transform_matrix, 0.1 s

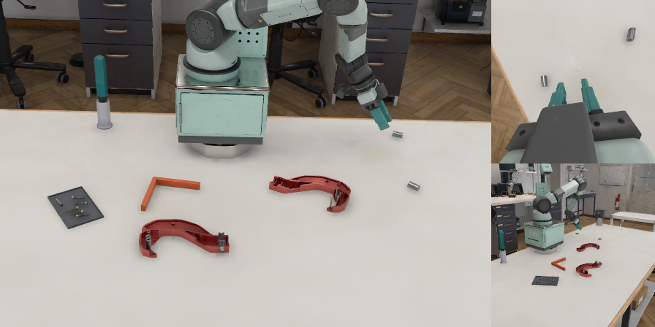R 11 491 92, 22 53 -82, 93 -37 0, 32. Camera 1730 -38 1091, -83 6 -56, 4 100 5
matrix: 0.304 0.927 0.218 0.011 0.759 -0.374 0.533 0.491 0.576 0.004 -0.817 0.092; gripper: 0.032

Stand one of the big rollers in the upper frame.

matrix: 0.302 0.917 0.259 -0.025 0.701 -0.398 0.591 0.523 0.645 0.003 -0.764 0.090
